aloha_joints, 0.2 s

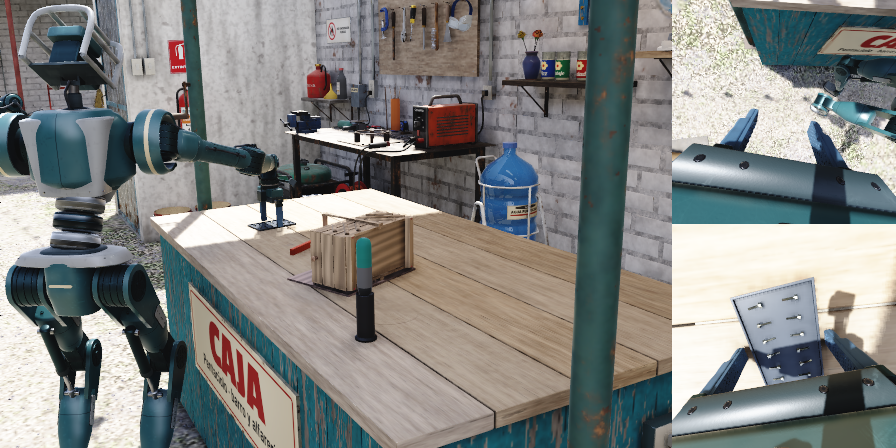R joints 67 40 -71 47 -105 81 55, 577 -411 19, 0 0 -100, -77 -64 0, 108. L joints 108 81 -91 113 -69 88 -36, 391 324 273, 11 -32 -94, -94 -34 0, 69. Torso joints 357. Base. Camera -1814 -914 599, 96 11 -24, 10 -99 -3
[1.888, 1.417, -1.595, 1.978, -1.204, 1.537, -0.622, 0.63, 1.164, 0.705, -1.232, 0.815, -1.840, 1.407, 0.960, 0.98, 0.357, 0.000, 0.000, 0.000]

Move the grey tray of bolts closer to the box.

[1.888, 1.417, -1.595, 1.978, -1.204, 1.537, -0.622, 0.63, 1.157, 0.700, -1.233, 0.804, -1.841, 1.397, 0.954, 0.98, 0.358, 0.000, 0.000, 0.000]
